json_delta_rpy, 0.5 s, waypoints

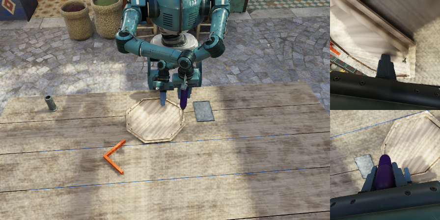R 521 -25 216, 1 0 -100, -1 -100 0, 34. L 384 -113 27, 65 -10 -76, -23 92 -31, 0. Base. Camera 1358 -194 1064, -66 6 -75, 9 100 0

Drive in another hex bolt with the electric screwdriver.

{"right": {"position": {"x": 23.4, "y": -8.2, "z": 6.9}, "rotation": {"roll": -0.2, "pitch": 0.6, "yaw": 0.0}, "grip": 0.00}, "left": {"position": {"x": 0.3, "y": 1.0, "z": -7.8}, "rotation": {"roll": 0.0, "pitch": 0.8, "yaw": 0.1}}, "base": {"forward": 0.4, "left": -0.2, "turn_left": 0.0}}
